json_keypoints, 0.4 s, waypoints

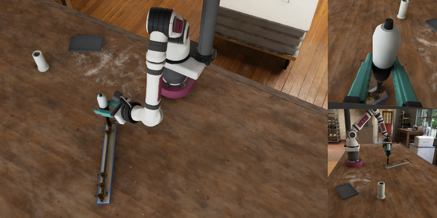R 321 -121 905, -3 -88 -48, -100 3 0, 30. Camera 763 382 1848, -48 -27 -84, -49 87 -1
{"arm": {"points": [324.6, -15.5, 962.4, 345.9, -121.8, 905.2, 296.3, -120.1, 905.2]}}

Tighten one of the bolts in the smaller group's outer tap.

{"arm": {"points": [325.5, -15.8, 960.1, 332.0, -121.5, 902.9, 312.0, -120.8, 902.9]}}
